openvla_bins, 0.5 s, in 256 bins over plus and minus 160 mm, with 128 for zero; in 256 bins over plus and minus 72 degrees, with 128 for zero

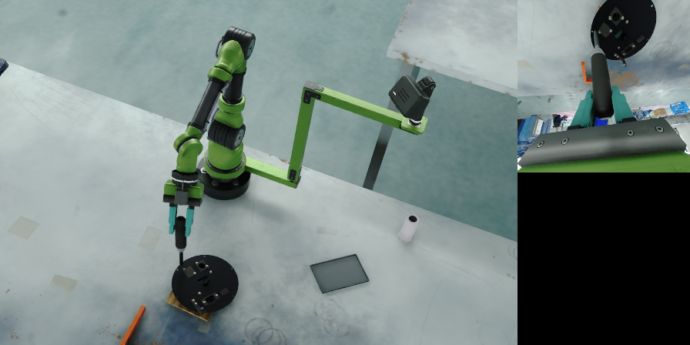R -202 146 1716, -12 97 23, 99 12 0, 31. Camera 2383, 9 -66 -75

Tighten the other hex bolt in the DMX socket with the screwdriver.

128 128 128 128 128 128 1
